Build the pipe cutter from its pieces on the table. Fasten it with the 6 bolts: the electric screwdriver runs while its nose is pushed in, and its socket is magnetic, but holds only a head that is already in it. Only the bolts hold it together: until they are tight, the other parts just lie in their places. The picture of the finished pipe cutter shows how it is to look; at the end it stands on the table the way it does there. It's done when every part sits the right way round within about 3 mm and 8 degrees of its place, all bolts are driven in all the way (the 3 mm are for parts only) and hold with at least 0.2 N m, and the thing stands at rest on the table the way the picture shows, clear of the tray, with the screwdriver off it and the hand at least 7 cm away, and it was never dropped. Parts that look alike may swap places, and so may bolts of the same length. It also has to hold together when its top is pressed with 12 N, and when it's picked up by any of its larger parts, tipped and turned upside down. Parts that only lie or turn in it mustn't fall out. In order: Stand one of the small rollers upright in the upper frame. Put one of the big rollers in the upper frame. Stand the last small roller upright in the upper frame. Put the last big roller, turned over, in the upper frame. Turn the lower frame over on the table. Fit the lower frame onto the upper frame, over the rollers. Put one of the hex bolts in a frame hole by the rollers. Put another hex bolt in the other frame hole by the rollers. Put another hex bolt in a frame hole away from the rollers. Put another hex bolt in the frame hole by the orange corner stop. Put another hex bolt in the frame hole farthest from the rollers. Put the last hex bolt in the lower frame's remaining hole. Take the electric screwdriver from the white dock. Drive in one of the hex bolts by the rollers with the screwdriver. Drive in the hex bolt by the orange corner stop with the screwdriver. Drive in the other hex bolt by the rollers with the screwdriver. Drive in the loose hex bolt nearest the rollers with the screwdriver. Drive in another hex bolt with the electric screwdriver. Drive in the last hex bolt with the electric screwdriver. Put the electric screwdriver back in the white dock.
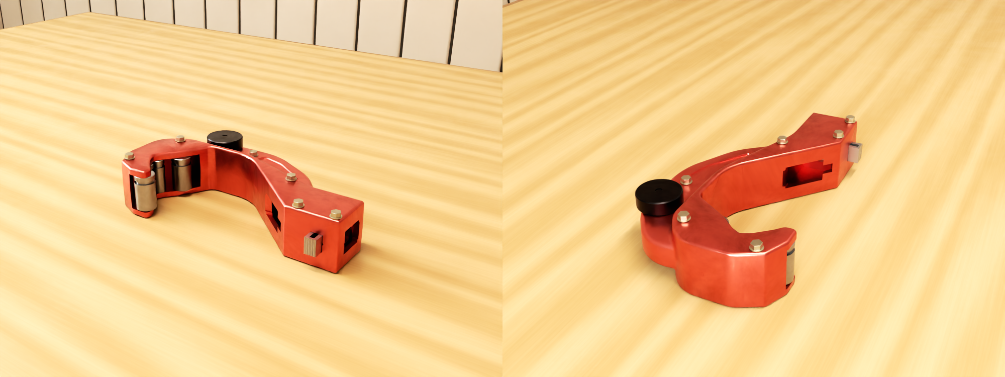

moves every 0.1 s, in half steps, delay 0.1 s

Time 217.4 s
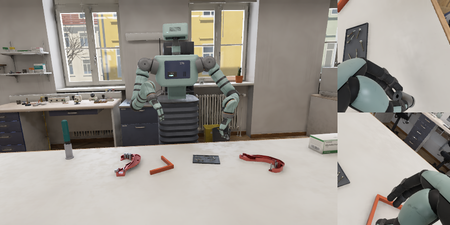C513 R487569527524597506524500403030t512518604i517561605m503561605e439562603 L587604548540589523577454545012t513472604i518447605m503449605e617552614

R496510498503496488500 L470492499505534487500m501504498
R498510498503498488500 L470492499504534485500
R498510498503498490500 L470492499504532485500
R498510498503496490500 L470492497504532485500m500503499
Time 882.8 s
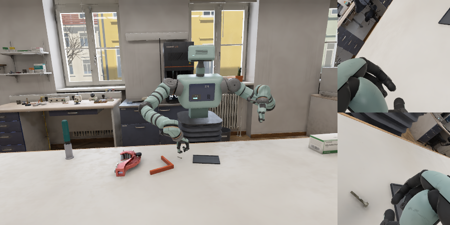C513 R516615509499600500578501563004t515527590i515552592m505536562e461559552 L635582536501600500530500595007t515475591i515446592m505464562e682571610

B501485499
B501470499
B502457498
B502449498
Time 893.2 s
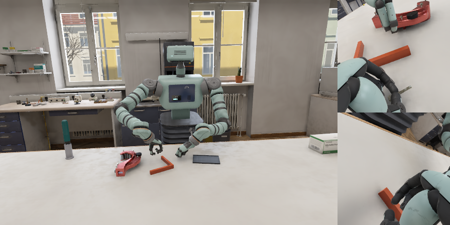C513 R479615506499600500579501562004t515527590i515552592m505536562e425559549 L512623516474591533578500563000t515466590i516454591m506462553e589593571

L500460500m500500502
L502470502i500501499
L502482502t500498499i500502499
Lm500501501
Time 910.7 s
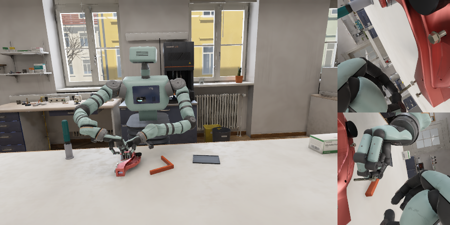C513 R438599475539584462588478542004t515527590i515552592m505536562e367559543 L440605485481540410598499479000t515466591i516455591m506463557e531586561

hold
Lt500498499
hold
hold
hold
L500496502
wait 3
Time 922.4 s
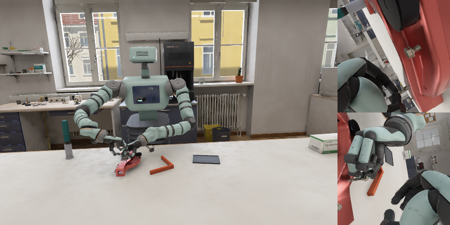C513 R439600475539583462588478542004t515527590i515552592m505536562e367560543 L441610486481540410598499479000t515466590i516454591m506463557e530587562

L500500502
L500500502
L500502502
hold
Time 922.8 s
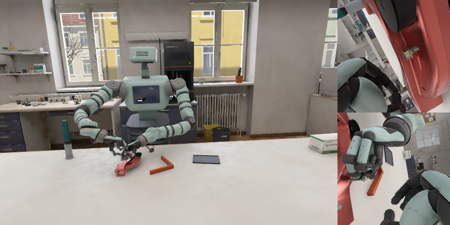C513 R439600475539583462588478542004t515527590i515552592m505536562e367560543 L441611486481540410598499479000t515466590i516454591m506463557e530587562

hold
hold
hold
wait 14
Li500501500
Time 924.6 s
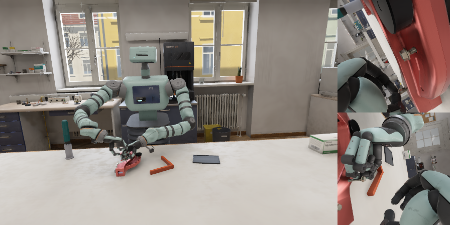C513 R439600475539583462588478542004t515527590i515552592m505536562e367560543 L441611486481540410598499479000t515466590i516454591m506463557e530587562

Lt500499500
Lt500501500i500499500
L500500502t500502500
L500502502i500498500
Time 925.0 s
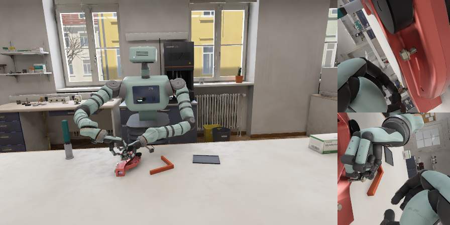C513 R439600475539583462588478542004t515527590i515552592m505536562e367560543 L440611486481540410598499479000t515466590i516454591m506463557e530587562

L502504504t500502500m500500502
L502504504m500500503
L502504502t500501500m500500504
L502502502t500503500i500498500
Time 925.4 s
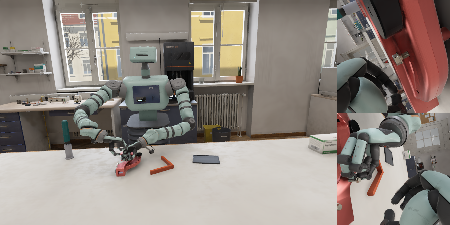C513 R439600475539583462588478542004t515527590i515552592m505536562e367560543 L441613486481540410598499479000t515468590i516452591m506463559e530587562

L502500502t500506500i499494500m499500502
Lm499500502
hold
Lm500500501
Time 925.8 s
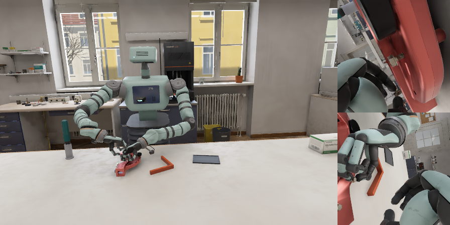C513 R439600475539584462588478542004t515527590i515552592m505536562e367560543 L441614486481540410598499479006t515473590i515447591m505463562e530588562

hold
hold
L501494510
L504490520
L507476523
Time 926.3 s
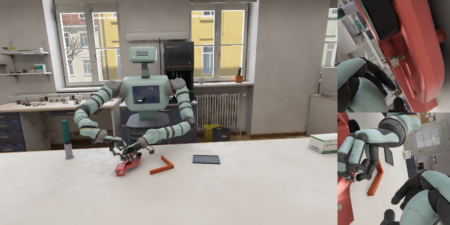C513 R439600475539584462588478542004t515527590i515552592m505536562e367560543 L441613486481540410598499479007t515474590i515446591m505463562e530588563

L505462524
L504462520
L503472514
R500498502 L501482506
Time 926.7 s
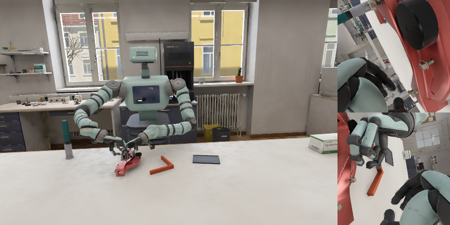C513 R439600475539583462588478542004t515527590i515552592m505536562e367560543 L442607491481540410598499479007t515474590i515446591m505463562e533589565

hold
hold
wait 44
Rt500496504i499505505m500500504
Rt500486512i499516513m500502518
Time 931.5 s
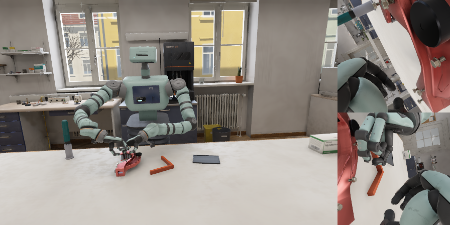C513 R439600475539584462588478542004t515527590i515552592m505536562e367560543 L442605491481540410598499479007t515474590i515446591m505463562e533589565

Rt500474514i501529513m499527538
Rt499468509i503531507m498549538
Rt499475503i504521501m499550524
Rt498486499i503510499m500529506
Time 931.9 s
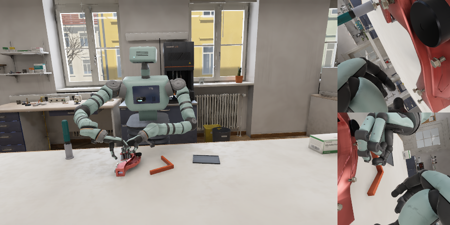C513 R439600475539583462588478542051t515504605i515579606m503556599e367560543 L442605491481540410598499479007t515474590i515446591m505463562e533589565

Rt499494498m500514499
Rt499498499
Rm500504500
hold
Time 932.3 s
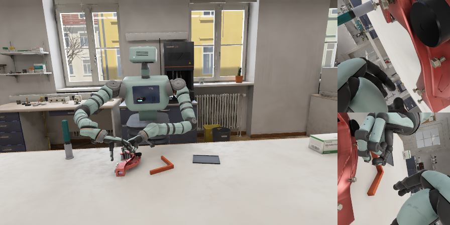C513 R439600475539584462588478542081t513490603i518588605m503588605e367560543 L442605491481540410598499479007t515474590i515446591m505463562e533589565

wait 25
R502494502
R502480502
R504464502
R502448502e495470490
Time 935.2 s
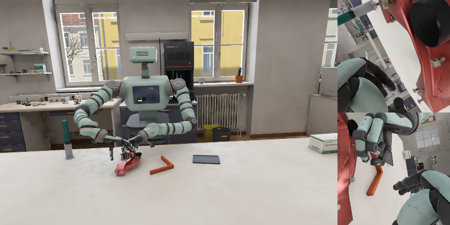C513 R439598475539584462588478542081t513490603i518588605m503590605e367559543 L442606491481540410598499479007t515474590i515446591m505463562e533589565

R500438502
R500432502
R500432502
R500432502
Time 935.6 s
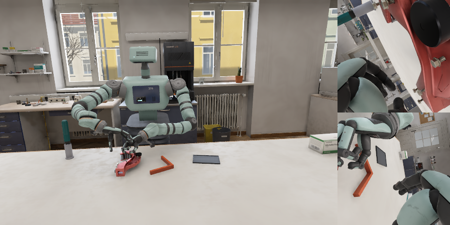C513 R439586475539584461588478542081t513490603i518588605m503590605e365552542 L442605491481540410598499479007t515474590i515446591m505463562e533589565

R498432504
R498434504
R498434504e497462492
R500434504
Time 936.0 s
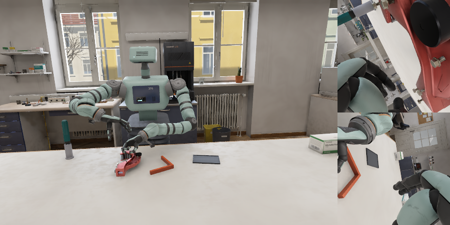C513 R438572475539583461588478542081t513490603i518588605m503590605e363545541 L442605491481540410598499479007t515474590i515446591m505463562e533589565

R502434502
R502434502
R502436502
R502436504
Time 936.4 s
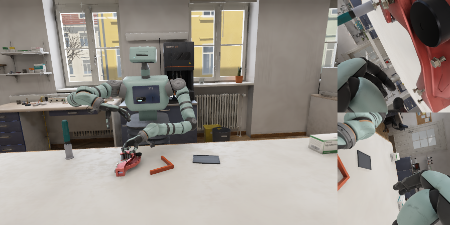C513 R438558475539584461588478542081t513490603i518588605m503590605e362537539 L442605491481540410598499479007t515474590i515446591m505463562e533589565

R502440502
R502454502
R502468502
R502482500
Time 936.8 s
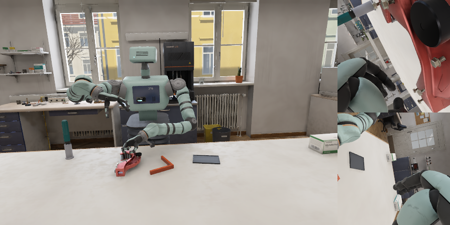C513 R438546475539583461588478542081t513490603i518588605m503590605e364531538 L442605491481540410598499479007t515474590i515446591m505463562e533589565

hold
hold
hold
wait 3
R500498502500502502500
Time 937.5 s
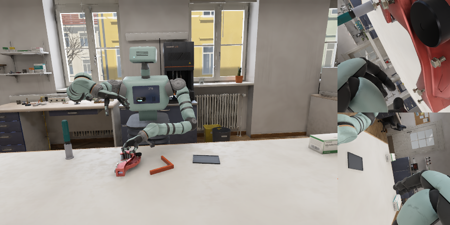C513 R439544475539583461588478542081t513490603i518588605m503590605e364530538 L442605491481540410598499479007t515474590i515446591m505463562e533589565

R496502500504510504500
R487508495509522507500e490486505
R479512492513532509500
R471516489515544510500
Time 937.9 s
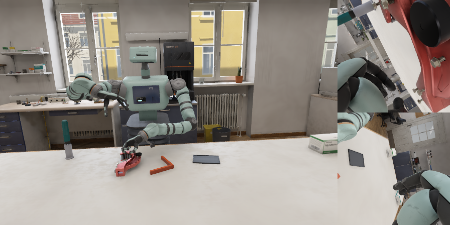C513 R437546474534586461592479534081t513490603i518588605m503590605e363529539 L442606491481540410598499479007t515474590i515446591m505463562e533589565

R462520484517554508500
R452522481517562504500e470472523
R444520480516570496500 Le498502502
R429512473513578487500e459468535
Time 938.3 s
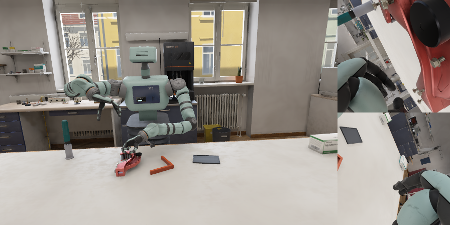C513 R428551470514592464598483493081t513490603i518588605m503590605e356524543 L442606491481540410598499479007t515474590i515446591m505463562e533588565

R407498458507584471500
R381468440497588456500e457470547
R365448442488584443500
R359432457481574434500e458474555
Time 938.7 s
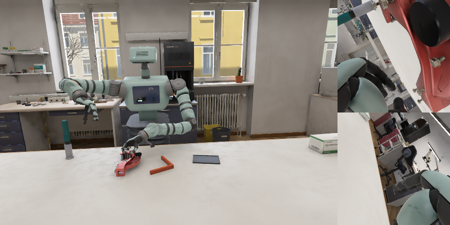C513 R407551460511592462570466437081t513490603i518588605m503590605e347517552 L442605491481540410598499479007t515474590i515446591m505463562e532589565

R359426479478558426500e460474559 L502498504e500500498
R365422502478540422500e462478562
R376428527480522422500
R379428555484508425500e466484574
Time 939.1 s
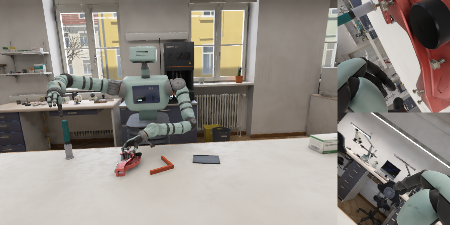C513 R377535454536573441509435425081t513490603i518588605m503590605e337512566 L442606492481540410598499479007t515474590i515446591m505463562e532589566

R375438588489492431500
R372452620497482438500
R380472642508474445500
R398496652521470450500
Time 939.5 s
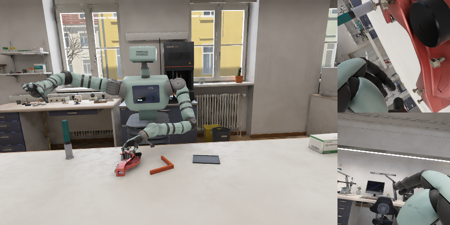C513 R351522472567541438475434429081t513490603i518588605m503590605e330508586 L442606491481540410598499479007t515474590i515446591m505463562e532589566

R414514656533470452500e491508589
R430524650543472453500
R445530641547476455500e500514572
R455528627546480459500e501512564
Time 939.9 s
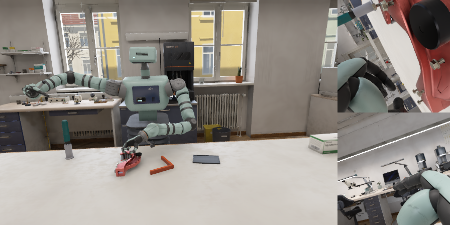C513 R332524505590522462471464411081t513490603i518588605m503590605e327509607 L442606492481540410598499479007t515474590i515446591m505463562e533590565

R466528610542484463500e503512550
R476524591537488470500
R483518566530492479500e505506526
R490508539519496488500
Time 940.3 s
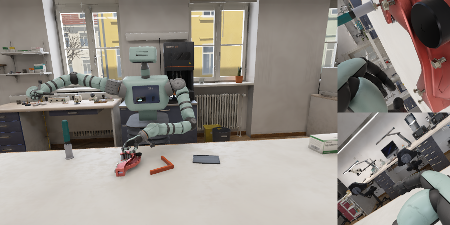C513 R324531530597505477476502403081t513490603i518588605m503590605e328511620 L442605492481540410598499479007t515474590i515446591m505463562e533589565

R496500519507498493500
R501496508502498498500
hold
hold
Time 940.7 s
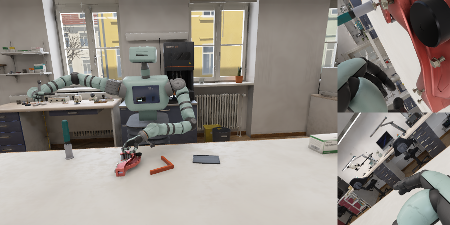C513 R322532536598500479479512403081t513490603i518588605m503590605e329511623 L442606491481540410598499479007t515474590i515446591m505463562e533589565

hold
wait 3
R504506502t500510502i500494501m500494500
R506522503i500489501m500489500
R508538503t500509501i500489500m500488500e495510490
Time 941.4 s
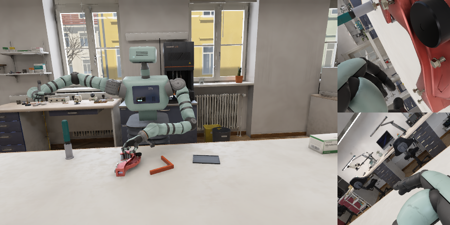C513 R322533535598500479479512403081t513491603i518586605m503589605e329511622 L442605491481540410598499479007t515474590i515446591m505463562e533589565

R508550501t500505500m500495500
R510558501500500502500t500503500i500501499m500495500
R512562501t500503500i500501500m500498500e494496464
R510560499t500511500i500494500m500495499e495490450
